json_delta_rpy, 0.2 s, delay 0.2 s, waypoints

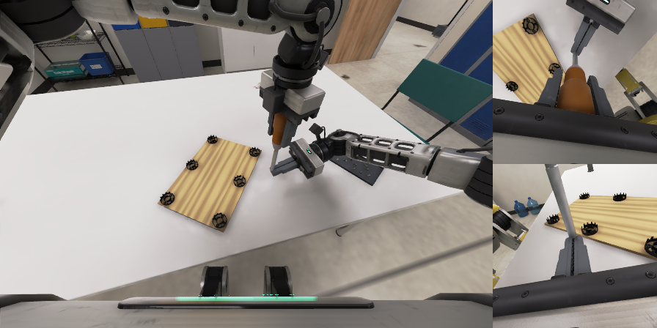R 395 -84 61, -32 92 -21, 94 33 0, 2. L 392 -74 201, -1 1 -100, -85 -53 0, 37. Base. Head 0 52. Camera 115 0 452, 62 0 -79, 0 -100 0

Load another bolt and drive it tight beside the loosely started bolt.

{"right": {"position": {"x": -0.1, "y": -0.1, "z": -0.7}, "rotation": {"roll": 0.0, "pitch": 0.0, "yaw": 0.1}, "grip": 0.00}, "left": {"position": {"x": -0.2, "y": -0.4, "z": 1.0}, "rotation": {"roll": 0.0, "pitch": -0.3, "yaw": 0.9}, "grip": 0.24}, "base": {"forward": -0.4, "left": 0.0, "turn_left": 0.0}, "head": {"pan": 0.1, "tilt": -0.1}}
